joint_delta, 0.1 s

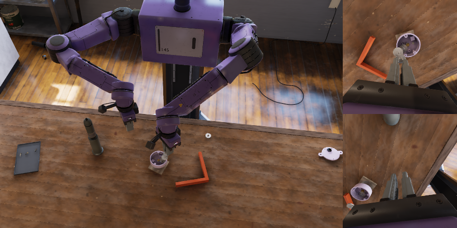R joints 89 52 86 117 -60 -104 -23, 440 -167 867, 1 1 -100, -86 -50 -1, 15. L joints 116 5 49 79 -32 -74 -151, 534 10 868, 0 0 -100, -73 -68 0, 10. Torso joints 689. Base. Camera 1179 113 1923, -61 -9 -79, -14 99 0

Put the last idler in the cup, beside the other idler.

R500500500499501500499500 L469482515469484492433498 B500500500
